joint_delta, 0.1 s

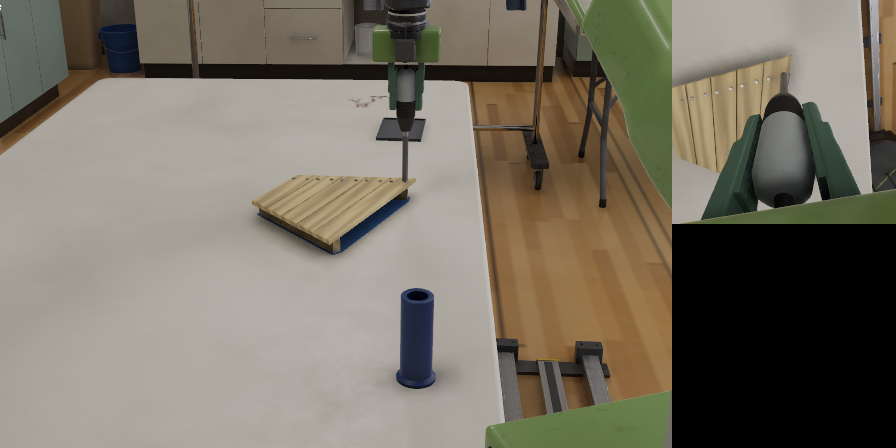R joints 0 51 76 0 54 -157, 1021 -7 927, 0 0 -100, -40 -92 0, 32. Torso joints 619. Base. Camera -443 530 1381, 89 -25 -39, -28 -96 -2

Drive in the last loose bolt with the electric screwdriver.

R500503500500500501491
